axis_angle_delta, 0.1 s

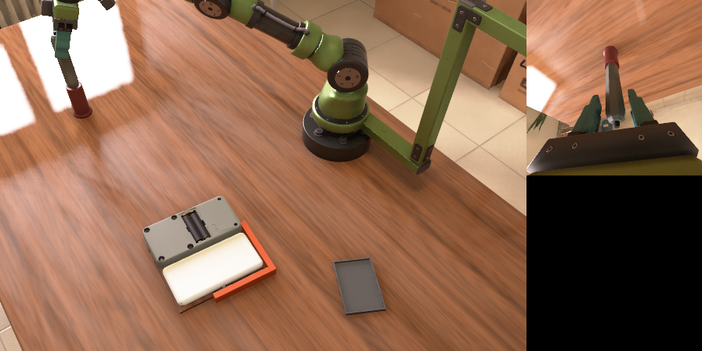R 462 -452 202, 33 -10 -94, 30 96 0, 49. Camera 687 625 912, -39 -52 -76, -80 59 0

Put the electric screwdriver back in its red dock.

position: -0.9 0.3 2.5; rotation: 0.91 0.04 -0.41 0.1
